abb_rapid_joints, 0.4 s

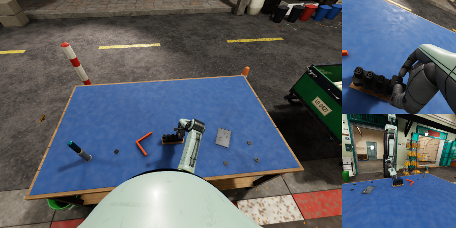R joints 23 11 87 21 -72 -14, 602 -112 93, -9 26 -96, 99 -9 -12, 11, tips 22 35 129, 24 76 130, 8 54 77, -14 51 69. Torso joints 755. Base. Camera 104 -7 968, 61 -6 -79, -10 -100 0
MoveAbsJ [23.0,10.7,86.8,21.0,-72.1,-14.1], vmax, fine, tool0;
g_MoveTo 10.6;
Set_thumb [22.0,34.9,128.6];
Set_index [23.5,75.6,130.3];
Set_middle [8.4,53.5,77.1];
Set_ring [-13.6,51.1,68.5];
Set_torso [755.0];
Set_base [0.0,0.0,0.0];

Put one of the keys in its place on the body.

MoveAbsJ [22.1,10.7,85.5,21.0,-71.1,-13.5], vmax, fine, tool0;
g_MoveTo 6.4;
Set_thumb [21.9,36.8,127.6];
Set_index [24.6,71.8,129.1];
Set_middle [8.4,53.5,77.4];
Set_ring [-13.6,50.6,68.5];
